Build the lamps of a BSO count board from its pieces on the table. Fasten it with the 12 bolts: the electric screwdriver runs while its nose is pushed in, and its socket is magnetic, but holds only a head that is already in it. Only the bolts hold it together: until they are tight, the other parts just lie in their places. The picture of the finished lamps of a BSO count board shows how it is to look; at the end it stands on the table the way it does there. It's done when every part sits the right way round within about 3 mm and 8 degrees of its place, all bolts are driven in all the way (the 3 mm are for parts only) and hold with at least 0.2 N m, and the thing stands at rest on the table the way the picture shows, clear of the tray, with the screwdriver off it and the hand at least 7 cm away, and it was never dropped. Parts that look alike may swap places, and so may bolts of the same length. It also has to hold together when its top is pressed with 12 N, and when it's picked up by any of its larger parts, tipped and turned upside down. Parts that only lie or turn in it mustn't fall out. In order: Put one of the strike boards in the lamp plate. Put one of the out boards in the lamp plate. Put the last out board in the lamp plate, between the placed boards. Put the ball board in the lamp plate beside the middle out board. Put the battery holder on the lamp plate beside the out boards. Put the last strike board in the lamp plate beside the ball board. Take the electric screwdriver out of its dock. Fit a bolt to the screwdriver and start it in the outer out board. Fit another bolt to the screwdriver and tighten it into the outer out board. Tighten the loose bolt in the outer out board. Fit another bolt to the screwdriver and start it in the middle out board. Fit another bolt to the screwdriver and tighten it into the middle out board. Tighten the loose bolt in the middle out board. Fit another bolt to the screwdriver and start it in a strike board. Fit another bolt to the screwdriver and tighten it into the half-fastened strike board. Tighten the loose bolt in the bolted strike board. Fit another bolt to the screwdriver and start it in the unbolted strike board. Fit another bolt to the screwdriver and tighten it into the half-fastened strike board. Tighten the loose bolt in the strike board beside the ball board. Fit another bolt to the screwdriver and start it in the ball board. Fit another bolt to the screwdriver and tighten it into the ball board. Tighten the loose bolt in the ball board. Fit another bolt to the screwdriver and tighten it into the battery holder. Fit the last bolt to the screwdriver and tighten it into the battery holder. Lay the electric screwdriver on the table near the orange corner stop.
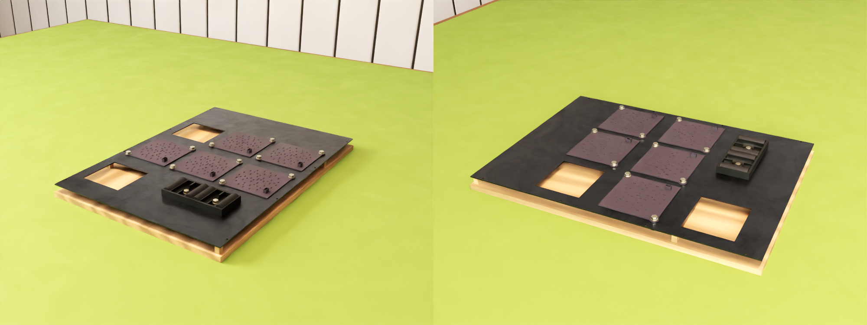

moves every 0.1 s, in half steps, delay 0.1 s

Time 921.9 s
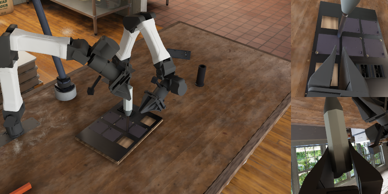C537 R490672477576565504496499600034 L502701489440553440425488565012

hold
hold
hold
hold
R419630496
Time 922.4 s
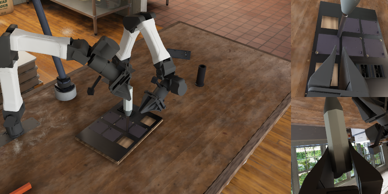C537 R490672477576565504496499600034 L502701489440553440425488565012

hold
hold
hold
hold
hold
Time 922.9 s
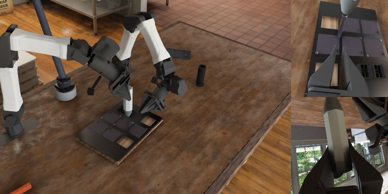C537 R490672477576565504495499600034 L502701489440553440425488565012

hold
hold
hold
hold
hold
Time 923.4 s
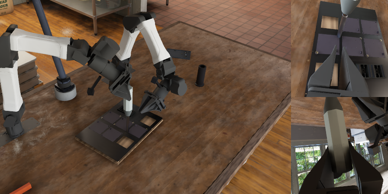C537 R490672477576565504495499600034 L502701489440553440425488565012

hold
hold
hold
hold
hold
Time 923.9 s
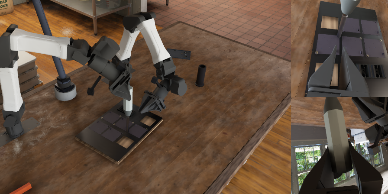C537 R490672477576565504495499600034 L502701489440553440425488565012

hold
hold
hold
hold
hold
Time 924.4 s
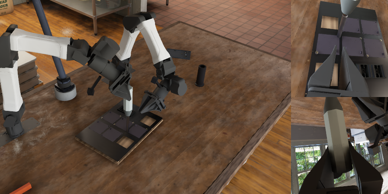C537 R490672477576565504495499600034 L502701489440553440425488565012

hold
hold
hold
hold
hold
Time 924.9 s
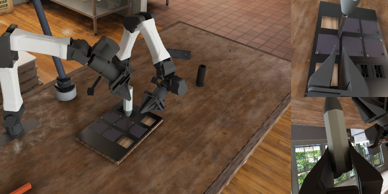C537 R490672477576565504495499600034 L502701489440553440425488565012

hold
hold
hold
hold
hold
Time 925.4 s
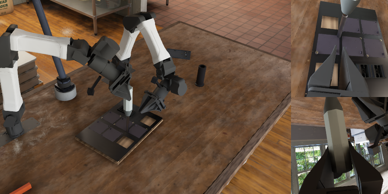C537 R490672477576565504495499600034 L502701489440553440425488565012

hold
hold
hold
hold
hold
